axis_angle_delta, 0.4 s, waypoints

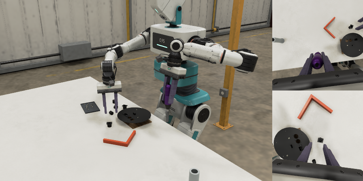R 519 34 96, -2 0 -100, 91 -41 -1, 47. L 360 334 236, 17 1 -98, 5 -100 0, 33. Base. Camera 1081 1237 751, -48 -79 -38, -85 52 -2

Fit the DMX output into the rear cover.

right position: 1.5 0.3 -2.6; rotation: 0.10 -0.21 -0.97 3.1
left position: 0.0 0.0 0.1; rotation: -0.57 -0.74 0.35 0.4; gripper: 2.3
base: 0.0 0.0 0.0
